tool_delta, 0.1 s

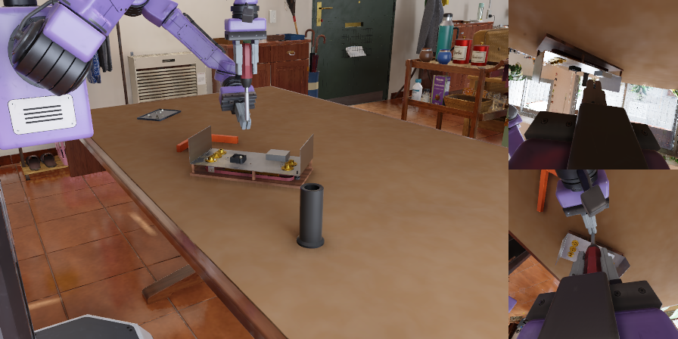R -23 165 1166, 0 100 -1, 96 0 27, 28. L -28 308 1181, 24 52 -82, 96 0 28, 2. Base. Camera 1155, -1 35 94, 100 2 0

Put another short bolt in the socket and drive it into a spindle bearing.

R500500498500500500472 L500500500500500500498 B500500500
